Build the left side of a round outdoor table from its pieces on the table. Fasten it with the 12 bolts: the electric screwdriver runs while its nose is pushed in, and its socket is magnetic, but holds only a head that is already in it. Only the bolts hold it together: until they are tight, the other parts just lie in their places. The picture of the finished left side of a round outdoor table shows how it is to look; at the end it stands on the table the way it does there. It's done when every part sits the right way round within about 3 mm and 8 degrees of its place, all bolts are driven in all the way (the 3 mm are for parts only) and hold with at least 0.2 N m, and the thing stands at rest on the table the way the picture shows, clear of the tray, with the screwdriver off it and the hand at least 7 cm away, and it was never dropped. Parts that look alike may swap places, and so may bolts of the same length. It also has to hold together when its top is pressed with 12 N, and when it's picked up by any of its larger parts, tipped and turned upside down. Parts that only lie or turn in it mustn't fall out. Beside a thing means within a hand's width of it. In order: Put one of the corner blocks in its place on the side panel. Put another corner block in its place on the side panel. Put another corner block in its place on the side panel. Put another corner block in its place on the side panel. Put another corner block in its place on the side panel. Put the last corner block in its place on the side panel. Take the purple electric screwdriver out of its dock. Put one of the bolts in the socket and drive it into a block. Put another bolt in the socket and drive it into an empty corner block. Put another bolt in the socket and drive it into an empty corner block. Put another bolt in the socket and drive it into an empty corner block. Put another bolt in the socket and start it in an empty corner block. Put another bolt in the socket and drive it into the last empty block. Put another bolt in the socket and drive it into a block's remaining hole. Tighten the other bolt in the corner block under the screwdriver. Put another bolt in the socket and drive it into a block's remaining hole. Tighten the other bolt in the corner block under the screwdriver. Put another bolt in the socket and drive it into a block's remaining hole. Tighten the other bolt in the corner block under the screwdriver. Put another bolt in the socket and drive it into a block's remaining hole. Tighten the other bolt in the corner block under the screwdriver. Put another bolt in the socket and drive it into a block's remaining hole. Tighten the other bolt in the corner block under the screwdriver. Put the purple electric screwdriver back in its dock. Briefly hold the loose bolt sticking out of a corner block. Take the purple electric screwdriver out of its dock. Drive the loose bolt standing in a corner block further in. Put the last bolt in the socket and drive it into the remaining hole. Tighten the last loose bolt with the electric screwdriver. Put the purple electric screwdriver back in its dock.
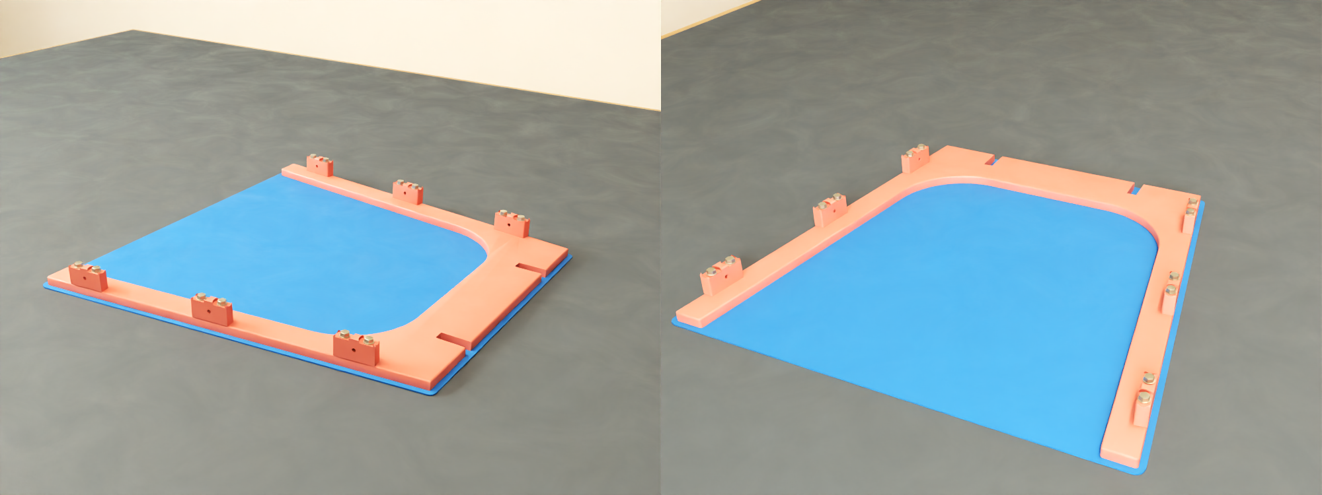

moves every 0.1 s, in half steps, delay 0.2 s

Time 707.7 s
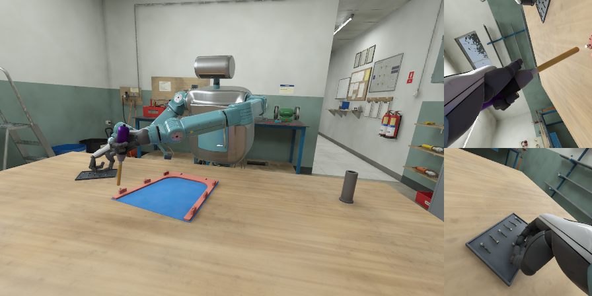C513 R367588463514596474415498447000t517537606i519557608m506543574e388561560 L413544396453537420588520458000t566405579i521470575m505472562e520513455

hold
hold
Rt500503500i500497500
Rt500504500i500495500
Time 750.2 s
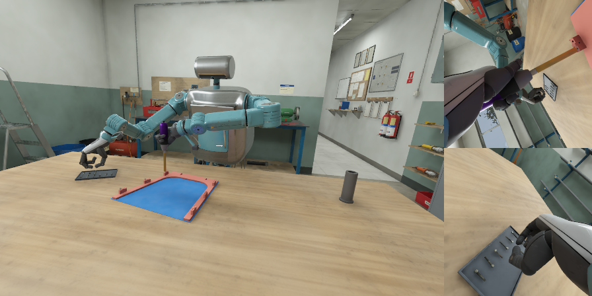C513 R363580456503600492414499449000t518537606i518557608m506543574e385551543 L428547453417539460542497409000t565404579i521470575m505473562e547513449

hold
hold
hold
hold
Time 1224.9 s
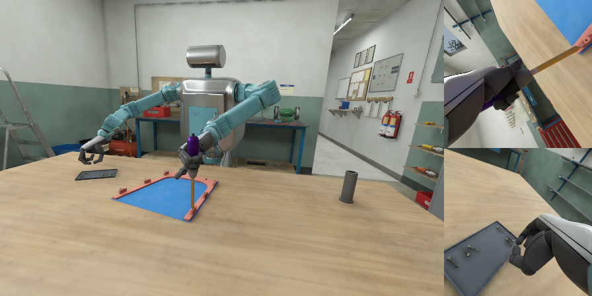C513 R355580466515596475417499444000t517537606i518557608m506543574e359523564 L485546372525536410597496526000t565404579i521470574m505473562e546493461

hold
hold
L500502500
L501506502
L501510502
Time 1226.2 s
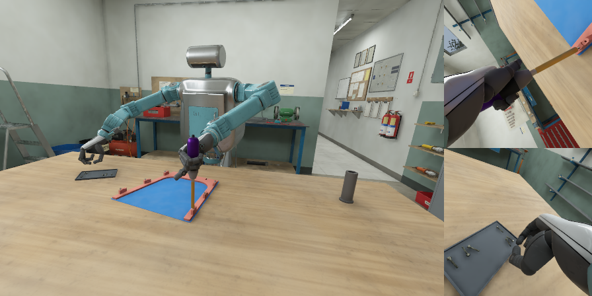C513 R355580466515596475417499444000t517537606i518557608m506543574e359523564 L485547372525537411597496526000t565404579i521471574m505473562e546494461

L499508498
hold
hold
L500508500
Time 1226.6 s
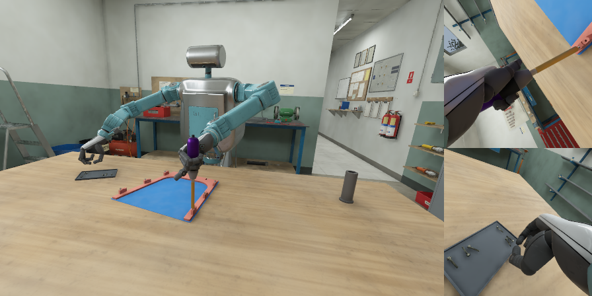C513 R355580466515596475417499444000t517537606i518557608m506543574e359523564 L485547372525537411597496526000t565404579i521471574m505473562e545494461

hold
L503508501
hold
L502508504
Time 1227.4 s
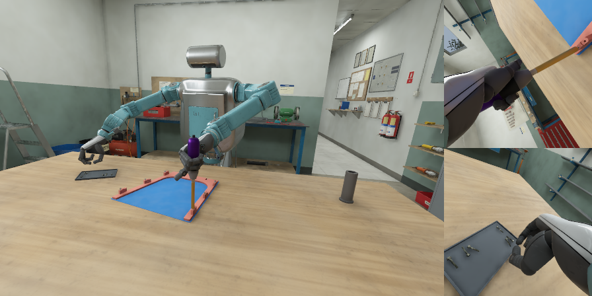C513 R355580466515596475417499444000t517537606i518557608m506543574e359523564 L485547372525537411597496526000t565404579i521471574m505473562e546494461

hold
L498506501
hold
L498506501
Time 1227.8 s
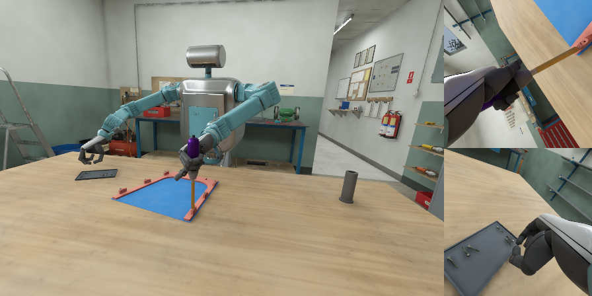C513 R355580466515596475417499444000t517537606i518557608m506543574e359523564 L485547372525537411597496526000t565404579i521471574m505473562e546494461

hold
hold
hold
hold
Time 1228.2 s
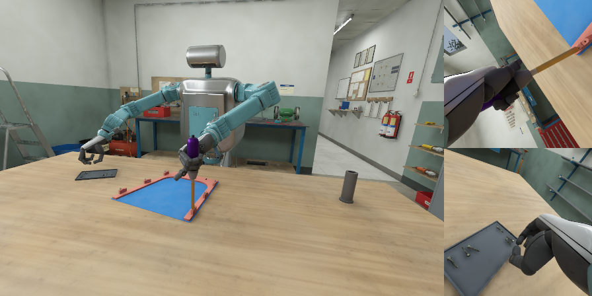C513 R355580466515596475417499444000t517537606i518557608m506543574e359523564 L485547372525537410597496526000t565404579i521471574m505473562e546494461

hold
L498506501
L498504501
L497502503
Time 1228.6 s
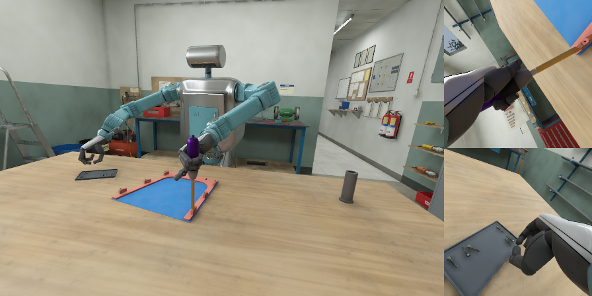C513 R355580466515596475417499444000t517537606i518557608m506543574e359523564 L485547372525537410597496526000t565404579i521471574m505473562e546494461

hold
L495504502500500496500
L485502505497500488500
L473502508495500478500
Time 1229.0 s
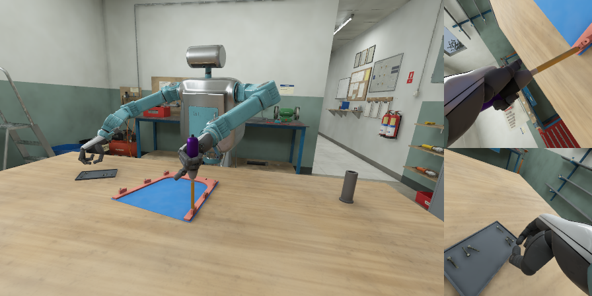C513 R355580466515596475417499444000t517537606i518557608m506543574e359523564 L484547372526536410597495526000t565404579i521471574m505473562e545493461

L463502510494500472500
L459504512493500468500e450504496
L457506512492500466500
L465506511492500471500e456514500
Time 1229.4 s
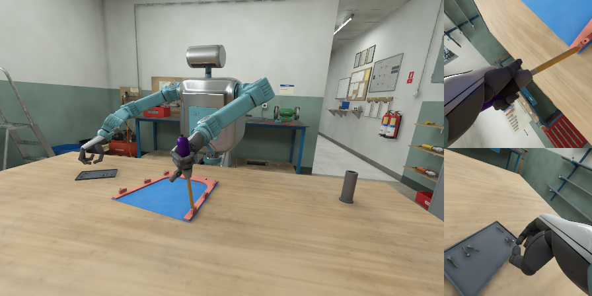C513 R355580466515596475417499444000t517537606i518557608m506543574e359523564 L477546374532526409594478526000t565404579i521471574m505473562e536491460

L479502507495500485500
L496496502
L508486499502500505500
L514478496503500512500
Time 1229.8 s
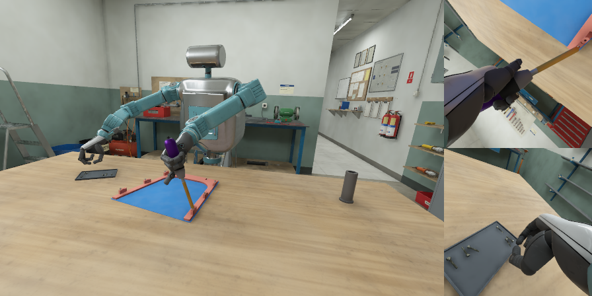C513 R355580466515596475417499444000t517537606i518557608m506543574e359522564 L473546375534519408590466527000t565404579i521471574m505473562e531493460

L514474492503500516500
L511480491504500514500
hold
hold
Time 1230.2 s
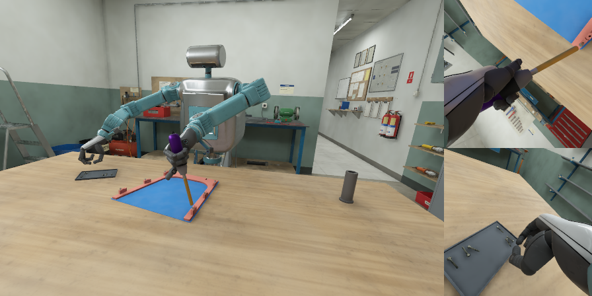C513 R355580466515596475417499444000t517537606i518557608m506543574e359522564 L476542374532523408593474526000t565404579i521470574m505473562e536491460

hold
hold
hold
hold
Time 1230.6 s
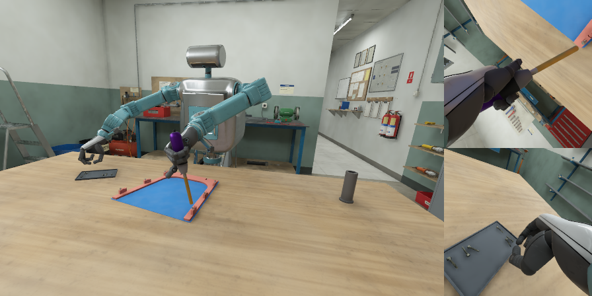C513 R355580466515596475417499444000t517537606i518557608m506543574e359522564 L476542373532524408593475526000t565404579i521470574m505473562e536491460

hold
hold
hold
L500498500
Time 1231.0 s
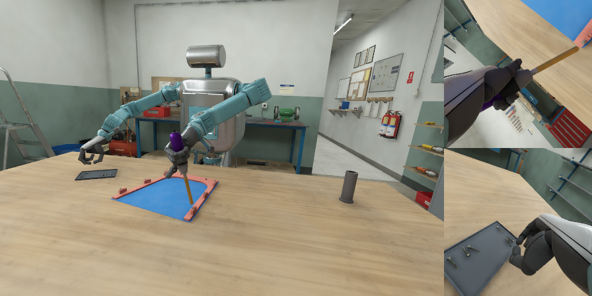C513 R355580466515596475417499444000t517537606i518557608m506543574e359522564 L476542373532524408593475526000t565404579i521470575m505473562e536491460

hold
hold
hold
hold
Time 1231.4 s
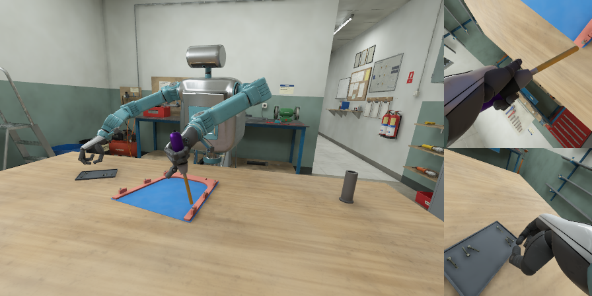C513 R355580466515596475417499444000t517537606i518557608m506543574e359522564 L476542373532524408593475526000t565404579i521470575m505473562e536491460

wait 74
R500500500500502500500
R500502500500506500500
R499502498500512500500
R498504496500518500500
R498504496500526500500
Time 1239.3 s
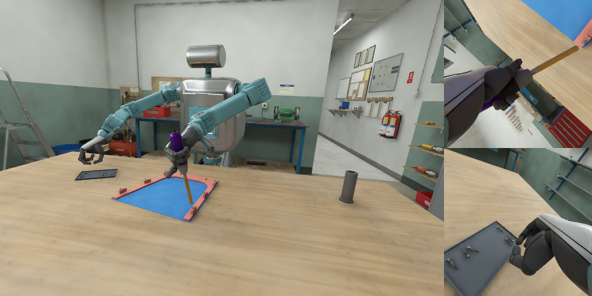C513 R355580465514596475415499448000t517537606i518557608m506543574e360523563 L476542373532524408593475526000t565404579i521470575m505473562e536491460

R500504496500532500500
R498504495500534500500
R498506495501536502500
R499506494501536502500
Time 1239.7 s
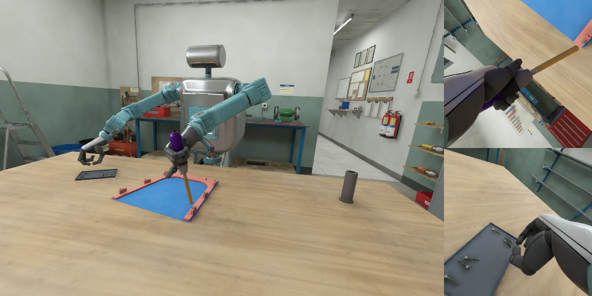C513 R354581464509596472405499468000t517537606i518557608m506543574e363526558 L476542373532524408593475526000t565404579i521470575m505473562e536491460

R499506494500536500500
R499508492500536500500
R499508492501536502500
R499506494501536502500e528502459
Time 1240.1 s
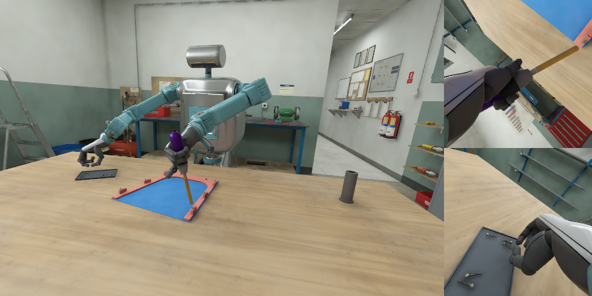C513 R354583463501596471400499494000t517537606i518557608m506543574e369529551 L476542373532524408593475526000t565404579i521470575m505473562e536491460

R500508496500532500500
R500512496500526500500
R500512496500518500500
R499510498499512503500
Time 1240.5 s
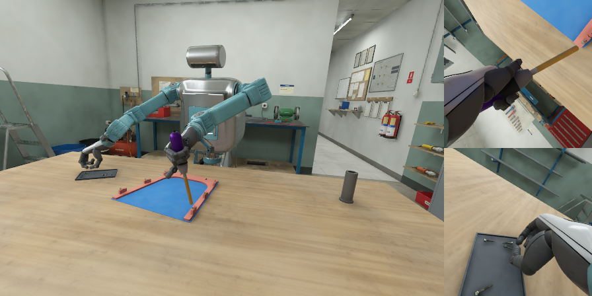C513 R353585462494596472402499518000t517537606i518557608m506543574e375529543 L476542373532524408593475526000t565404579i521470575m505473562e536491460

R500510500
R500508500500502500500
R500504500
hold
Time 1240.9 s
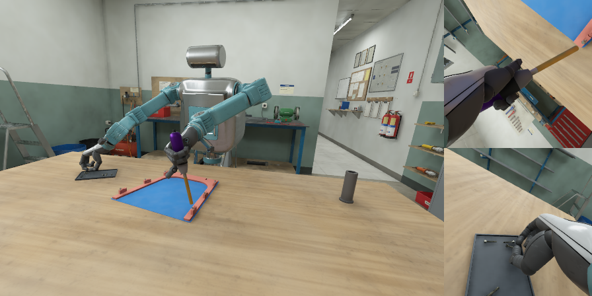C513 R353587461492596472403498523000t517537606i518557608m506543574e377530541 L476542373532524408593475526000t565404579i521470575m505473562e536491460

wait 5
R500502500
R500506500
R500508500
R500508500
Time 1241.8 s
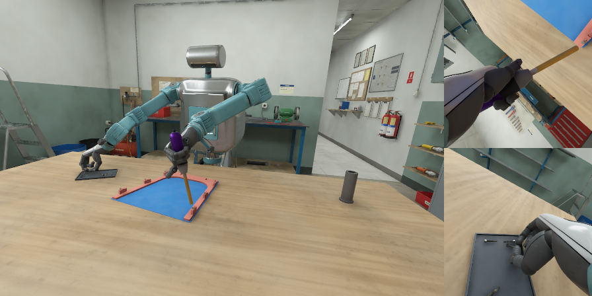C513 R353587461492596472403498523000t517537606i518557608m506543574e377530541 L476542373532524408593475526000t565404579i521470575m505473562e536491460

R500508500
R500500500i500500501
hold
R500500500
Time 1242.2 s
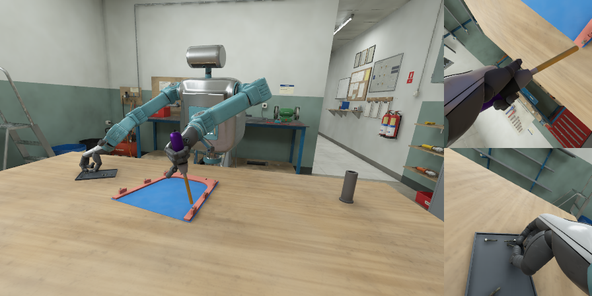C513 R353588461491596472403498523000t517537606i518557607m506543574e378531541 L476542373532524408593475526000t565404579i521470575m505473562e536491460

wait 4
Rt500502500i500497500
Rt500504500i500495500
R500502500
Rt500504500i500496499
Rt500501500
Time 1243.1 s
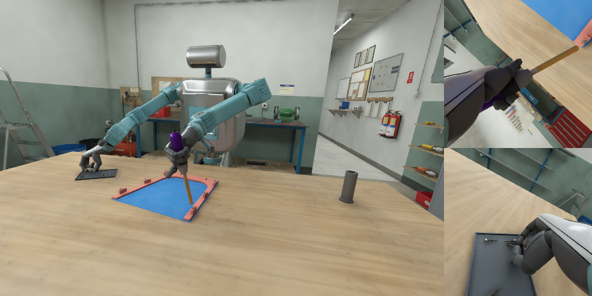C513 R353588461492596472403498523000t517539606i519554608m506543574e377531541 L476542373532524408593475526000t565404579i521470575m505473562e536491460

Rt501500499i501497498
R503504501t501503497i501495497m500500498
Rt501504497i501495497m500500497
Rt501505497i501495497m500500497
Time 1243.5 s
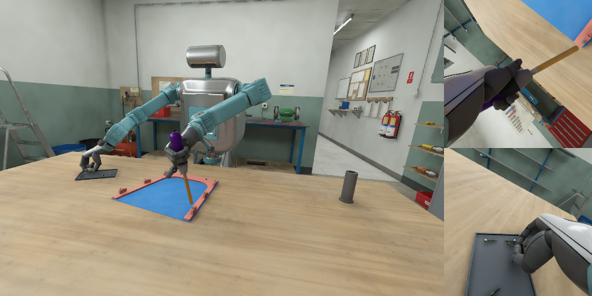C513 R353588461492596472403498523000t518540606i519553608m506543574e377531541 L476542373532524408593475526000t565404579i521470575m505473562e536491460

Rm500500497
Rm500500497
Rm500500497
Rm500500497
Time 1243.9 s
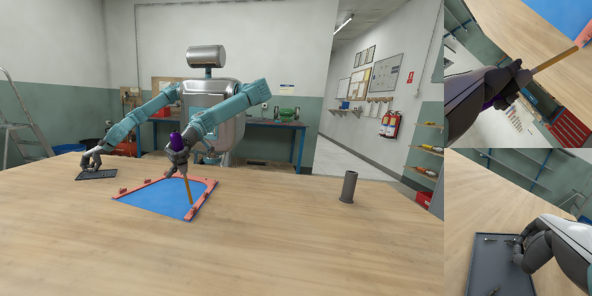C513 R353588461491596472403498523000t518540606i519553608m506543570e377531541 L476542373532524408593475526000t565404579i521470575m505473562e536491460

Rm500500497e524532505
Rm500500497
R499502503m500500497
R499500503m500501498
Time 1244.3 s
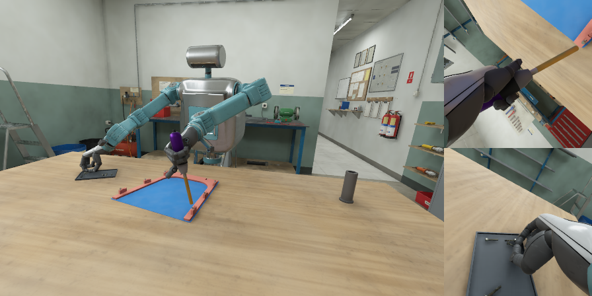C513 R353588461492596472403499523000t518540606i519553608m506543566e380535542 L476542373532524408593475526000t565404579i521470575m505473562e536491460

R503498501m500501498
R508496503500498500500m500501499
R515496504500490500500m500501499
R515496504500480500500
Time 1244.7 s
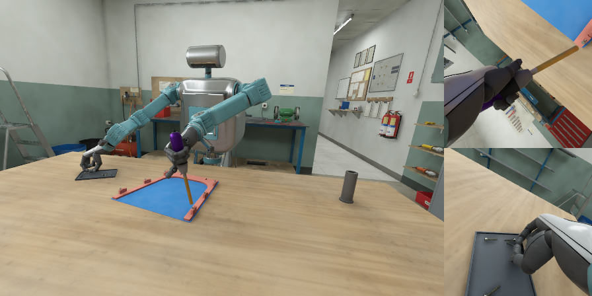C513 R354587461492596472403498523000t518540606i519553608m506544563e380535542 L476542373532524408593475526000t565404579i521470575m505473562e536491460

R512498503500470500500
R511498504500464500500
R511500504500462500500
R511498504499462498500
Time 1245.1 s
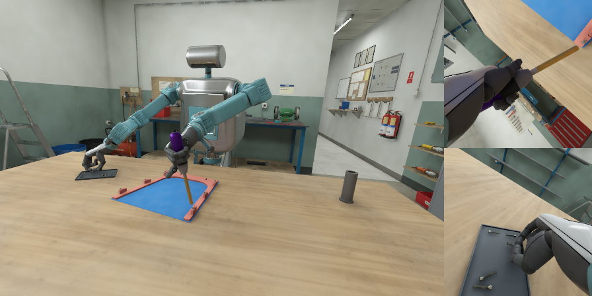C513 R357587462497596471400498503000t518540606i519553608m506545563e376536548 L476542373532524408593475526000t565404579i521470575m505473562e536491460

R511500504499462498500
R511502504500464500500
R510502502500468500500
R507502501500480500500
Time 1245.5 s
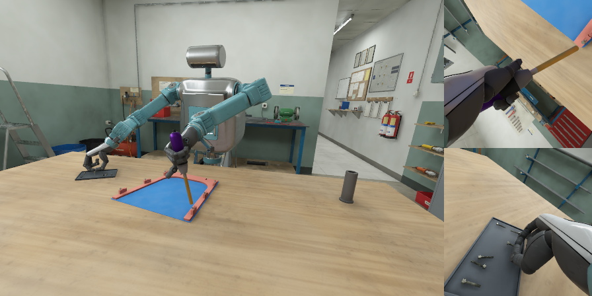C513 R360587463506596472403498475000t518540606i519553608m506545563e371536556 L476542373532524408593475526000t565404579i521470575m505473562e536491460

R503502503499490498500
Ri501495498
hold
hold
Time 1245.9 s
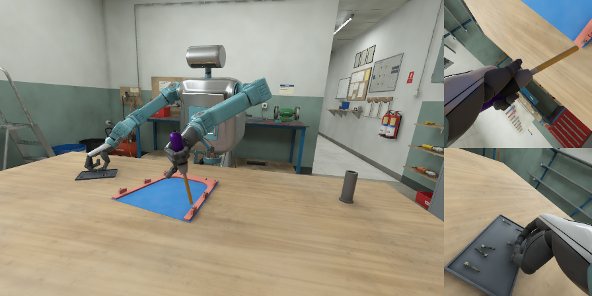C513 R361587463509596472406499465000t518540606i519553608m506545563e369535558 L476542373532524408593475526000t565404579i521470575m505473562e536491460

Rt500506497
Ri500495497
Ri500495497
R500502500t501504498
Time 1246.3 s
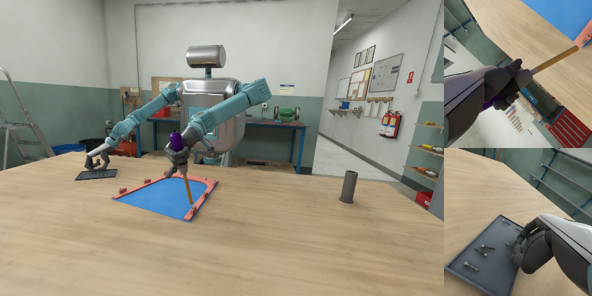C513 R361587463509596472406499465000t518541605i520552608m506545563e369535558 L476542373532524408593475526000t565404579i521470575m505473562e536491460

R500504500i501495497
R500506500
R498508501501500502500
R500500500500500500500
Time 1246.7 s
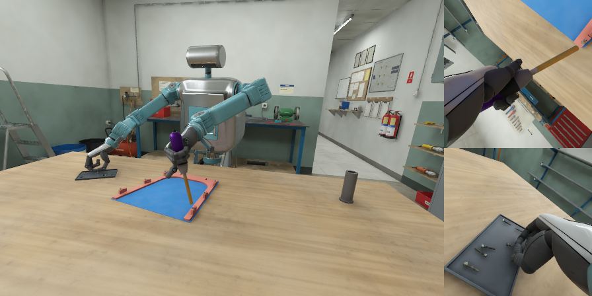C513 R361588463509596472406499465000t518541605i519551607m506545563e369536558 L476542373532524408593475526000t565404579i521470575m505473562e536491460

hold
hold
hold
hold
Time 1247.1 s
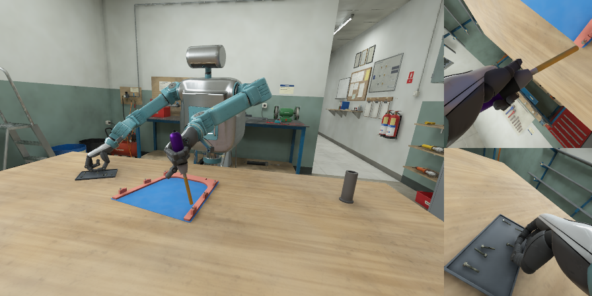C513 R361588463509596472406499465000t518541605i520551607m506545563e369536558 L476542373532524408593475526000t565404579i521470575m505473562e536491460

hold
hold
hold
Rt500501499i500498498m500499503
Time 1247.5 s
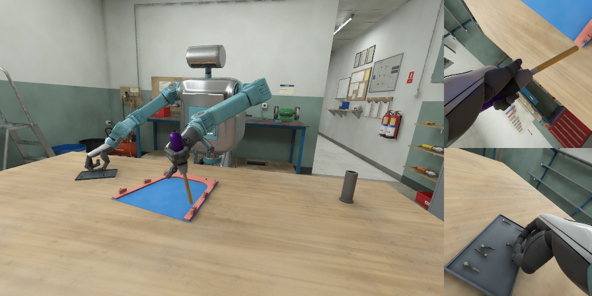C513 R361588463509596472406499465000t518541605i520551607m506545563e369536558 L476542373532524408593475526000t565404579i521470575m505473562e536491460

Rt500497501i499503500m500498507
Rt500495501i499506500m500499509
Ri499506501m500500505
Rt500496501m500500502
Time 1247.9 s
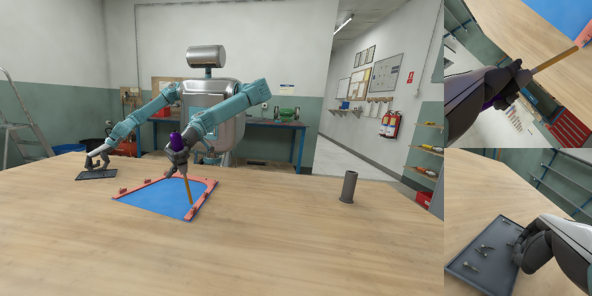C513 R361588463509596472406499465000t517539605i519554607m506543569e369536558 L476542373532524408593475526000t565404579i521470575m505473562e536491460

Rt500498501m500500502
hold
Rm500500502
Rm500500502
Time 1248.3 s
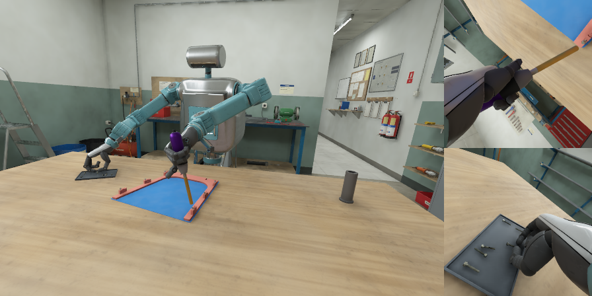C513 R361588463509596472406499465000t517535607i518558608m506543573e369536558 L476542373532524408593475526000t565404579i521470575m505473562e536491460

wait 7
R500496500 L500490500
R501492502 L500476500
R500484504501500502500t500500499i500499499 L500462500
R500472511t501503498i501497498m500501499 L500456500
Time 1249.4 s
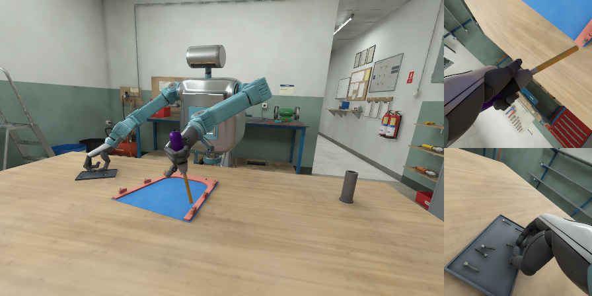C513 R361587463509596472406499465000t518535607i518558608m506543574e369535558 L476540373532524408593475526000t565404579i521470575m505473562e536490460

R498466516t501505497i501495497m500500497 L500464500
R500470520t501505498i501495498m500500497
R500480520m500500497
R500490511t499497502i499503502m500500502 L500498500
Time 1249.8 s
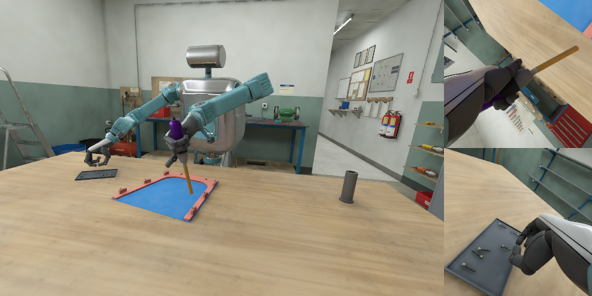C513 R361581466508596472406498465000t518539604i519554606m507543571e367534561 L476533373532524408593475526000t565404579i521470575m505473562e537486460

Rt499497502m500500502
hold
Rm500500502
hold
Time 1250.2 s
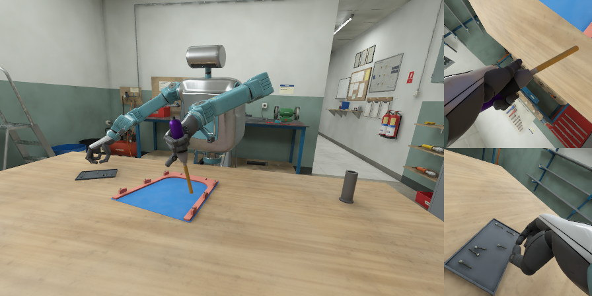C513 R361580467508596472406498465000t518537606i518557608m507543573e366533562 L476533373532524408593475526000t565404579i521470575m505473562e537486460

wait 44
R500500500
R500504496500496500500
R503508488500490500500
R506514478500482500500
R505520472500478500500
R505524476500482500500
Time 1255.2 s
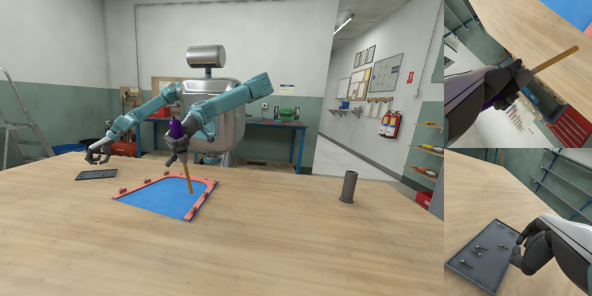C513 R361581466510596473408498460000t518537606i518557608m507543574e366533561 L476533373532524408593475526000t565404579i521470575m505473562e537486460

R505524482500486500500
R503518492500492500500
R501512497
R500506500
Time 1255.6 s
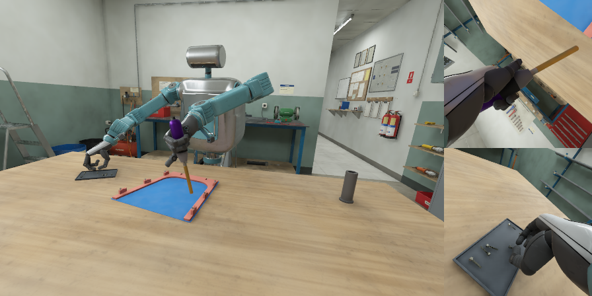C513 R363586461513596475414498449000t518537606i518557608m507543574e368534559 L476533373532524408593475526000t565404579i521470575m505473562e537486460

hold
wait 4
R500502500
R500504500
R500506500
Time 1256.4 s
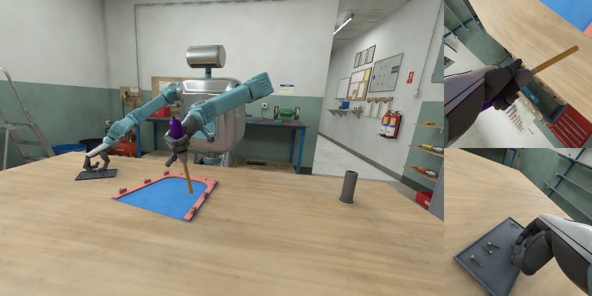C513 R363587461513596475414498449000t518537606i518557608m507543574e368534559 L476533373532524408593475526000t565404579i521470575m505473562e537486460

R500508500
R501508502
R499506503
R499506503t500499501
